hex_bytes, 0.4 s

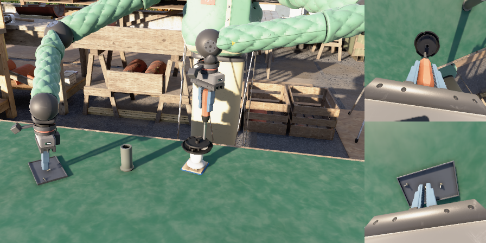R -441 640 1002, -10 99 -6, -48 0 87, 7. L 90 443 1074, 0 100 0, -64 0 77, 29. Base. Camera 668, 1 42 91, 100 -3 0

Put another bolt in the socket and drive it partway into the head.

800800800800800800EC08087F67E9800800800FFF800800800
